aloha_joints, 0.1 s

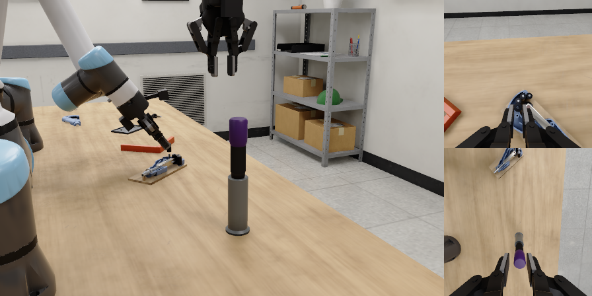R joints -1 -11 104 93 90 -90, 471 -291 1080, 0 0 -100, 100 -2 0, 28. L joints 35 17 136 185 107 25, 441 72 837, 58 -6 -81, -9 -100 1, 12. Camera 148 -1066 1163, 37 89 -29, 92 -38 0
[0.613, 0.303, 2.368, 3.227, 1.860, 0.442, 0.14, -0.011, -0.193, 1.816, 1.622, 1.574, -1.566, 0.33]

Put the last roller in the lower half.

[0.613, 0.316, 2.369, 3.241, 1.860, 0.442, 0.00, -0.011, -0.193, 1.816, 1.621, 1.574, -1.566, 0.33]
